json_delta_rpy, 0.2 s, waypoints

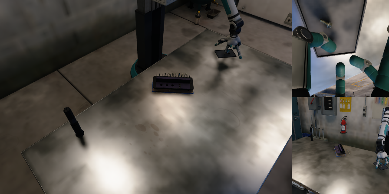R 702 77 36, 2 26 -97, 9 96 26, 34, tips 0 -25 133, 113 -37 129, 15 20 132, -15 21 133, -113 -36 129. Base. Camera 1110 -1314 973, -45 46 -76, 72 69 -1

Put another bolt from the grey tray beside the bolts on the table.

{"arm": {"position": {"x": -0.3, "y": -0.3, "z": -0.1}, "rotation": {"roll": 0.0, "pitch": 0.4, "yaw": -1.0}, "grip": 0.22, "thumb": {"thumb_x": 0.0, "thumb_y": 0.3, "thumb_z": 0.0}, "index": {"index_x": -0.1, "index_y": 0.3, "index_z": 0.1}, "middle": {"middle_x": 0.4, "middle_y": 0.4, "middle_z": 0.0}, "ring": {"ring_x": 0.5, "ring_y": -0.6, "ring_z": -0.1}, "little": {"little_x": -0.1, "little_y": 0.0, "little_z": -0.1}}, "base": {"forward": 0.0, "left": 0.2, "turn_left": 0.0}}
